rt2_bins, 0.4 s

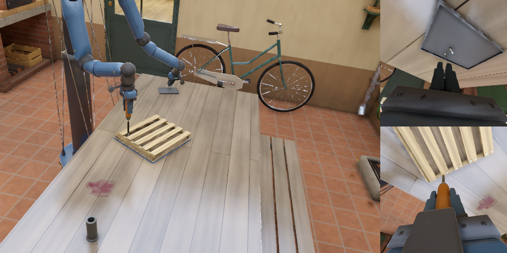R 470 -284 229, 1 0 -100, 88 -48 0, 30. L 325 492 45, -43 26 -87, -51 -86 0, 7. Base. Camera 1273 -1474 1065, -30 79 -54, 90 42 12

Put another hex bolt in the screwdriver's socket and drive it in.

0 128 127 120 128 128 128 253 128 129 112 128 128 128 231 128 128 128
